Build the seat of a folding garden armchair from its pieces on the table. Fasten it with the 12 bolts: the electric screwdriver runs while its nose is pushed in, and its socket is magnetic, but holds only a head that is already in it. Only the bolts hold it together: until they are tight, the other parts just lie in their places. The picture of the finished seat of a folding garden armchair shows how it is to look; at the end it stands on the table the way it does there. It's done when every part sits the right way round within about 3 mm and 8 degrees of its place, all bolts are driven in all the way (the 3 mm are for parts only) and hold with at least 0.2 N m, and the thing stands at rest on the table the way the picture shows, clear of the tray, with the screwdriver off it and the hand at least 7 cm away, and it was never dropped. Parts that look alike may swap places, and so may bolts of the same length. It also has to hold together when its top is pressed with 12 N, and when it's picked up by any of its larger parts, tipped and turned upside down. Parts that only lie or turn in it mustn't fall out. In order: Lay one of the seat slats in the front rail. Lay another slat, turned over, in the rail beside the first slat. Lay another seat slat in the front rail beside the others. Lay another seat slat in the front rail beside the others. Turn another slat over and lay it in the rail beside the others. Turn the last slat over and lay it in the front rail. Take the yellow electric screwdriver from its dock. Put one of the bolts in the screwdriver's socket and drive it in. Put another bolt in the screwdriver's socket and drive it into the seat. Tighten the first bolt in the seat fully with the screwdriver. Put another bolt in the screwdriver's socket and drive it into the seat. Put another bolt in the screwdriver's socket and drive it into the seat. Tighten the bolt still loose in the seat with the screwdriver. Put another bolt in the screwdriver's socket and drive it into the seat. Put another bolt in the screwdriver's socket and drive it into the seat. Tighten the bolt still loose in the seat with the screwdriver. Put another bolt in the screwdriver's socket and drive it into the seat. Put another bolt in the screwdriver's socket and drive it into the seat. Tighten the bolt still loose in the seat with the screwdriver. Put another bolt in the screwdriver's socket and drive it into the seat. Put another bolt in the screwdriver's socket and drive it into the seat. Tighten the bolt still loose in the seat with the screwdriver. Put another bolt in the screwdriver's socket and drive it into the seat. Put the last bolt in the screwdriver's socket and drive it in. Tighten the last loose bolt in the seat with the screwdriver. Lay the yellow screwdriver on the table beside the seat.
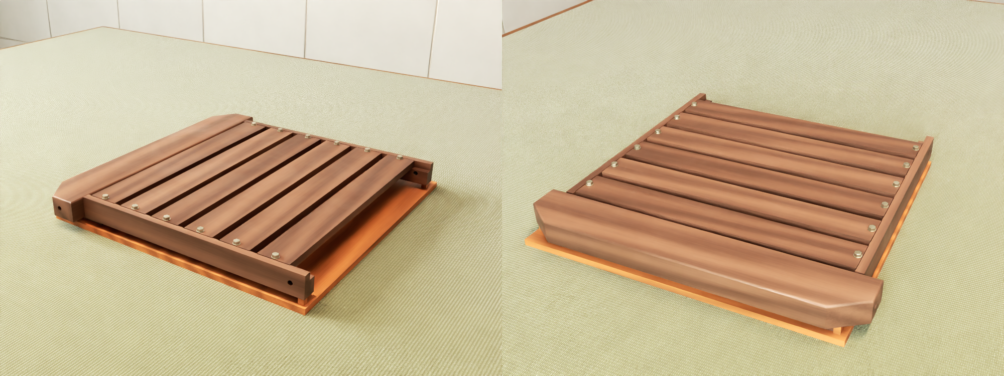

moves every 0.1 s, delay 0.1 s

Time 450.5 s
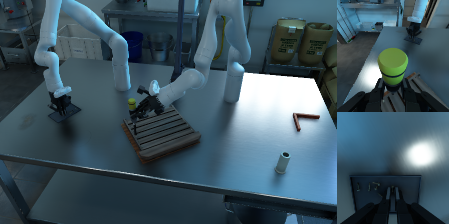C538 R358726536499600501438500421008e368578576 L462686484420559507509499600031e556578518

R500502500500500500495 L502499500
L501499502
L500500502
L499500501
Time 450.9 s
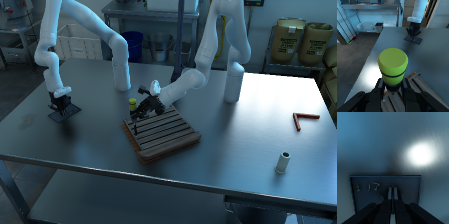C538 R358726536499600501438500421002e368578576 L463686484419559507509500600031e557578518

L498499500
L498499499
L499499497
L502500497
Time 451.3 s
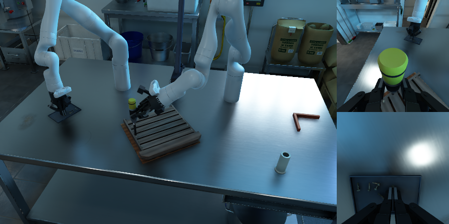C538 R358726536500600501438500421002e368578576 L462686484420559507509500600031e556578518

L503500498
L501500500
L499500501
hold
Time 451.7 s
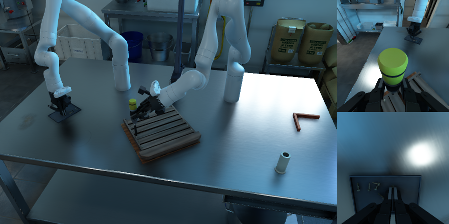C538 R358726536500600501438500421002e368578576 L463687484419559507509500600031e557578517

hold
hold
hold
hold
hold
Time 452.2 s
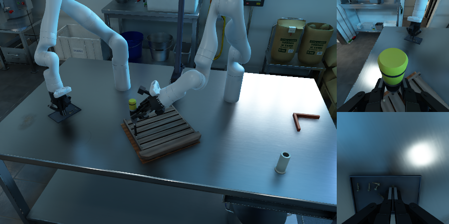C538 R358726536500600501438500421002e368578576 L463687484419559507509500600031e557578517

hold
hold
hold
hold
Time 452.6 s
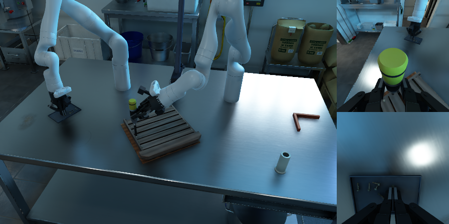C538 R358726536500600501438500421002e368578576 L463687484419559507509500600031e557578517

hold
L499500500
R500500500 L499500501
R500498500 L498501503
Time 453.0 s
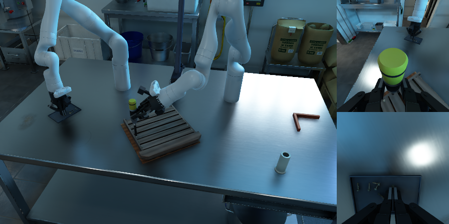C538 R358726536500600501438500421002e368578576 L462687484420559507509500600031e556578517

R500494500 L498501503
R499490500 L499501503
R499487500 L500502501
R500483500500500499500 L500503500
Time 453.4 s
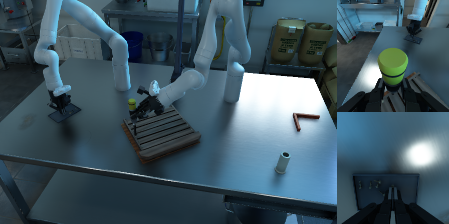C538 R358723536499600501438500421002e369576578 L462687485420559507509500600031e556578518

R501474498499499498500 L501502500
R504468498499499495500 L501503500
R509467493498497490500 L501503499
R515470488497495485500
